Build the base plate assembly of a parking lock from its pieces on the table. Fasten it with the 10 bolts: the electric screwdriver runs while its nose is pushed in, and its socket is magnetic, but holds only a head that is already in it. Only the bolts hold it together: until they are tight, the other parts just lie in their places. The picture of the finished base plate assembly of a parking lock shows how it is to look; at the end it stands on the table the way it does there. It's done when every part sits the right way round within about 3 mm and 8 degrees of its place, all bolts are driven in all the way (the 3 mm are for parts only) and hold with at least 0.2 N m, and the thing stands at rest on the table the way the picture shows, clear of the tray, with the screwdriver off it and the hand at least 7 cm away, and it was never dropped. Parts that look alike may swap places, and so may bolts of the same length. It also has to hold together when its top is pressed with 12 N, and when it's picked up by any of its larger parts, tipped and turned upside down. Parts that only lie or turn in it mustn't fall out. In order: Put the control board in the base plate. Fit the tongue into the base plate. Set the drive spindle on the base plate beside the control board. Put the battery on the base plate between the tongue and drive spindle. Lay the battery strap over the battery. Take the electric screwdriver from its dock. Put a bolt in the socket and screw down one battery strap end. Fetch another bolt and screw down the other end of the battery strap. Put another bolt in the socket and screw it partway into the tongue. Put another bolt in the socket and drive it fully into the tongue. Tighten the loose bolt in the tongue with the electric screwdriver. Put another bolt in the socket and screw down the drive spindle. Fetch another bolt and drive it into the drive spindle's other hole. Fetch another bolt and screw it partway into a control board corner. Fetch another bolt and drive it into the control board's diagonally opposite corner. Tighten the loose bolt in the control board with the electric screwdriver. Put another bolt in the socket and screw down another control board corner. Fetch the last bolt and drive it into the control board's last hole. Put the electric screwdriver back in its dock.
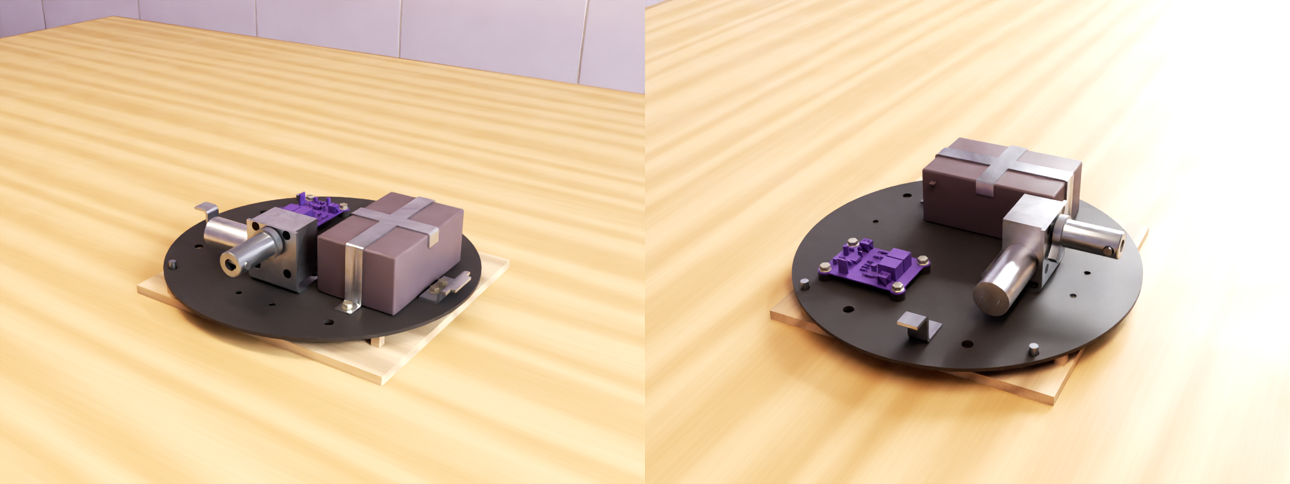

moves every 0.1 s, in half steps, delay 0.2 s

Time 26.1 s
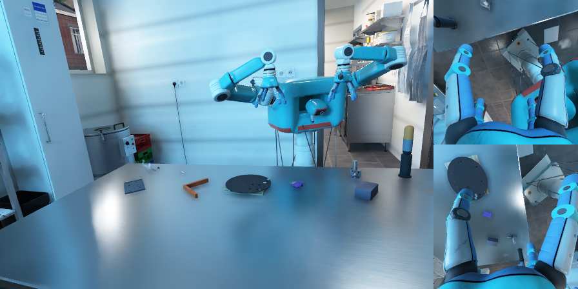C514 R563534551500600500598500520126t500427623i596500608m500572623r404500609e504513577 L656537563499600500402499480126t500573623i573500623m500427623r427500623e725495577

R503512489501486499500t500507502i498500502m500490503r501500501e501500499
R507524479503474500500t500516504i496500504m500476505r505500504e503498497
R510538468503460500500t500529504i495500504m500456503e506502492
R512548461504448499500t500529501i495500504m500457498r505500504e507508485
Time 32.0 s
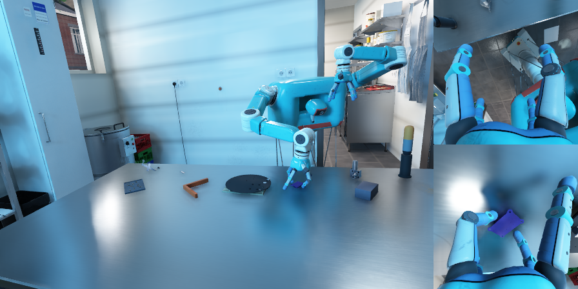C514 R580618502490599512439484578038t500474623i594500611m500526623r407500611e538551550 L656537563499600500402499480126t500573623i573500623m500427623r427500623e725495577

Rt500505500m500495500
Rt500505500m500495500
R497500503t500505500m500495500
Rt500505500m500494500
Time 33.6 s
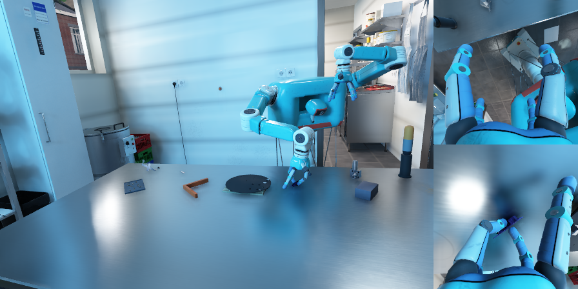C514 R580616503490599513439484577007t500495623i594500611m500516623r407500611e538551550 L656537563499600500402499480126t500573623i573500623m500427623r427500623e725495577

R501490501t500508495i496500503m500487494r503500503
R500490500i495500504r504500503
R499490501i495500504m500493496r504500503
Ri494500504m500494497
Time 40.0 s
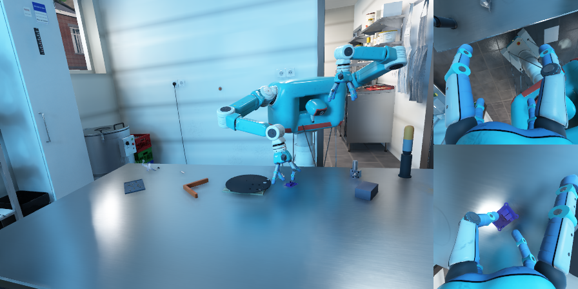C514 R571614509512598485440519577039t500474623i596500609m500526623r407500611e515548565 L656537563499600500402499480126t500573623i573500623m500427623r427500623e725495577

hold
Rr498500498
R500496500r496500496
hold
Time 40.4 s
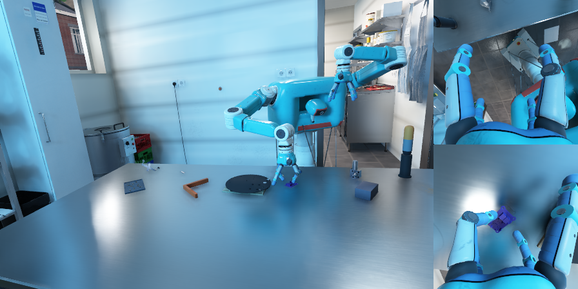C514 R571614507504600496439506579042t500472623i596500608m500527623r408500612e519548562 L656537563499600500402499480126t500573623i573500623m500427623r427500623e725495577

hold
hold
hold
hold
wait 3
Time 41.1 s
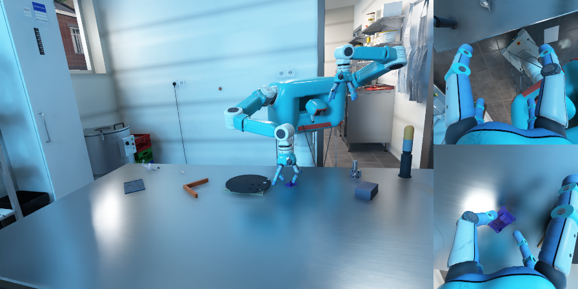C514 R571614507504600495439506579042t500472623i596500608m500527623r408500612e519548562 L656537563499600500402499480126t500573623i573500623m500427623r427500623e725495577

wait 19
R499500501
R497508497499504501500
R499514496
R500516497499502501500
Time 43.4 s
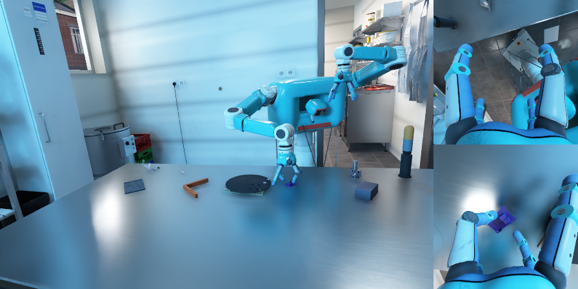C514 R571616507503600495440506580042t500472623i596500608m500527623r408500612e519549561 L656537563499600500402499480126t500573623i573500623m500427623r427500623e725495577

R500512500
R499506501
hold
R500502500
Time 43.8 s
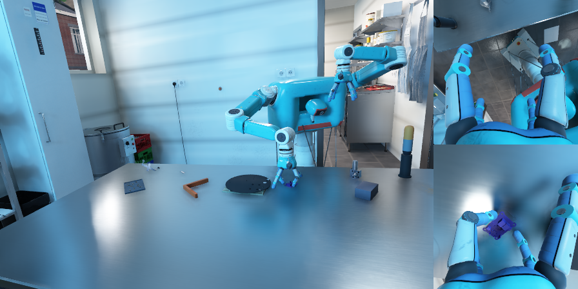C514 R571618506502600495440506580042t500472623i596500608m500527623r408500612e520550561 L656537563499600500402499480126t500573623i573500623m500427623r427500623e725495577

Rt500505500m500497501
hold
R500502500
Rt500505500m500496500
Rt500505500m500495500
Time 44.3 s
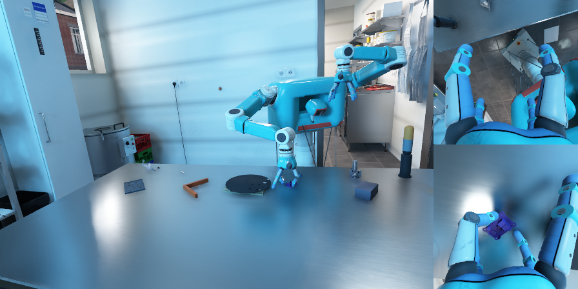C514 R571618506502600495440505580037t500477623i596500608m500527623r408500612e520550561 L656537564499600500402499480126t500573623i573500623m500427623r427500623e725495577

hold
Rt500505500
Rt500505500m500495500
Rt500505500
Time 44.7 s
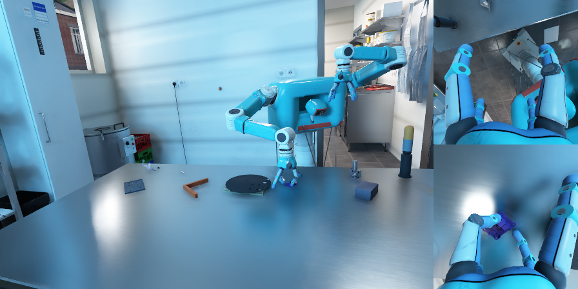C514 R571618506502600495440505580029t500481623i596500608m500524623r408500612e520551561 L656537563499600500402499480126t500573623i573500623m500427623r427500623e725495577

Rt500499500m500496501
Rt500502499m500498500
Rt500506497i496500503m500493497r498500498
R500502500i495500504m500492497r501500501
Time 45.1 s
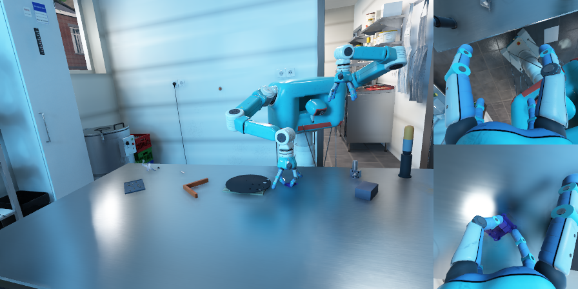C514 R571619506502600495440506580025t500484623i596500608m500522623r408500612e520551561 L656537563499600500402499480126t500573623i573500623m500427623r427500623e725495577

Ri495500504r503500502
R499502501i495500504r503500502
Ri495500504r503500502
Ri495500504r505500503
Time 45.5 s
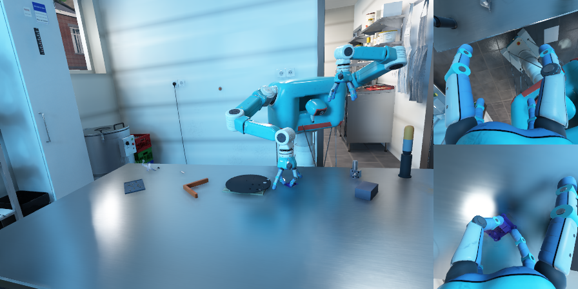C514 R571619506502600495440506580022t500486623i591500613m500521622r411500614e520551561 L656537563499600500402499480126t500573623i573500623m500427623r427500623e725495577

Ri494500504r505500503
Ri494500504r505500503
Rr505500503
Ri496500502r505500502
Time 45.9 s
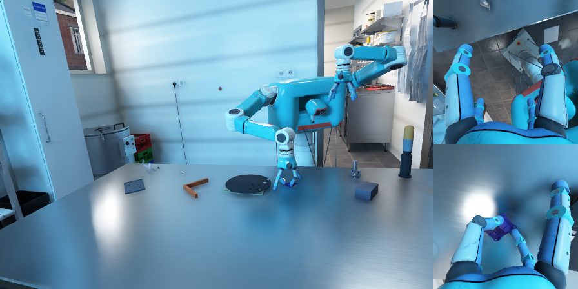C514 R571619506502600495440506580022t500486623i586500617m500521622r415500617e520551561 L656537563499600500402499480126t500573623i573500623m500427623r427500623e725495577

Rr504500502
Ri498500501
Ri498500501
hold
R500496500m500494498
R500490500r499500500
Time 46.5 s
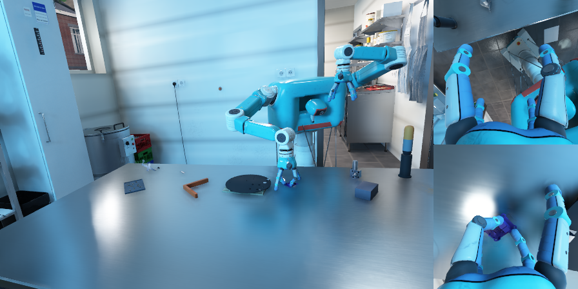C514 R571619506502600495440506580022t500486623i580500620m500521622r421500620e520551561 L656537563499600500402499480126t500573623i573500623m500427623r427500623e725495577

R499482501i501500500
R499478501r499500499
R500474503i501500499
R500472503i501500499r499500499
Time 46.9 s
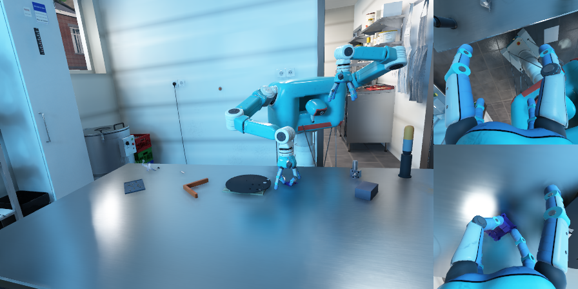C514 R571616506502600494440506580022t500486623i581500620m500521622r420500620e520549561 L656537563499600500402499480126t500573623i573500623m500427623r427500623e725495577

R499480501t500504499
hold
hold
Rt500504498r499500500
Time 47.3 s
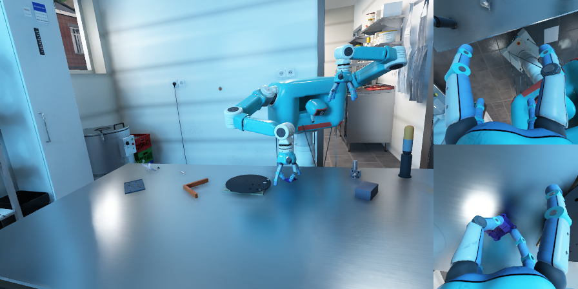C514 R570613506503600494440506580022t500486623i581500619m500521622r419500619e519548561 L656537563499600500402499480126t500573623i573500623m500427623r427500623e725495577

hold
hold
hold
hold
hold
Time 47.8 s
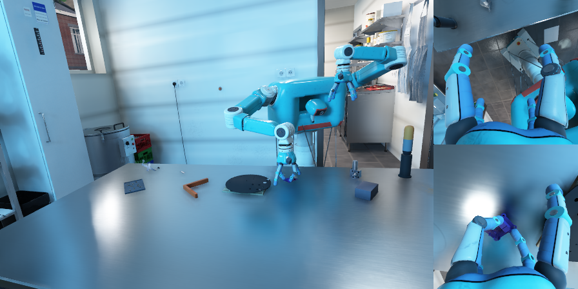C514 R570613506503600494440506580022t500486623i581500619m500521622r418500619e519548561 L656537563499600500402499480126t500573623i573500623m500427623r427500623e725495577

hold
hold
hold
hold
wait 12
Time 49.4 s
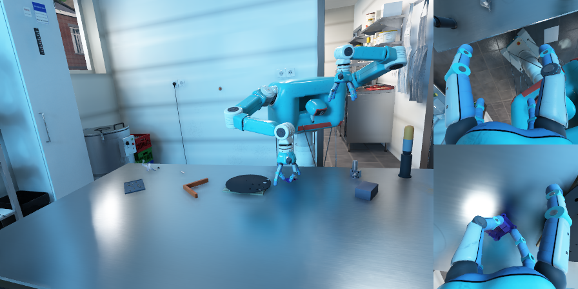C514 R570613506503600494440506580022t500486623i581500619m500521622r418500619e519548561 L656537563499600500402499480126t500573623i573500623m500427623r427500623e725495577

hold
hold
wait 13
Rm500495499
hold
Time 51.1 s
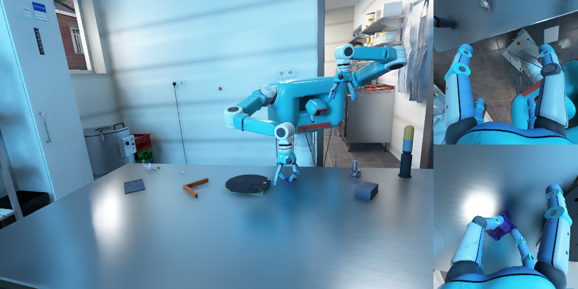C514 R570613506503600494440506580022t500486623i581500619m500521622r418500619e519548561 L656537563499600500402499480126t500573623i573500623m500427623r427500623e725495577

Rm500494498
R500492503t500505498m500493498
R500478503
R501458501
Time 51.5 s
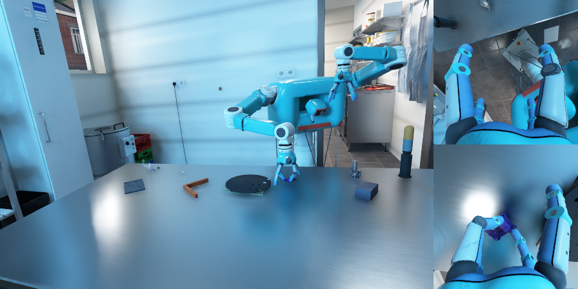C514 R570613506502600495440506580022t500486623i581500619m500521623r418500619e519548561 L656537563499600500402499480126t500573623i573500623m500427623r427500623e725495577

R503436500
R501424499500506500500m500493497
R493428499500518500500
R484444501500532500500
